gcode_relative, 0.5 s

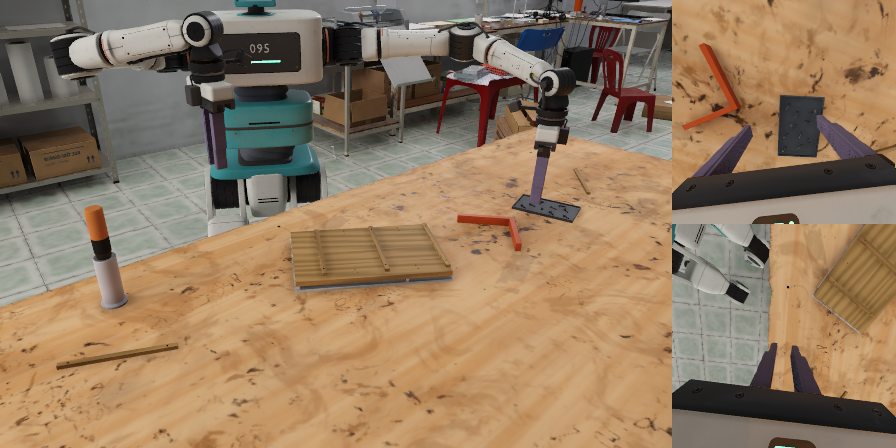R 451 -110 198, 0 0 -100, 91 42 0, 26. L 418 649 64, 1 -1 -100, -84 54 -1, 120. Base. Camera 1519 -37 580, -88 15 -45, 17 99 0

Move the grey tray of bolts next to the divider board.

T2 G91 G1 X-10.4 Y35.5 Z-16.4 A-0.4 B0.0 C-9.8 S119.8
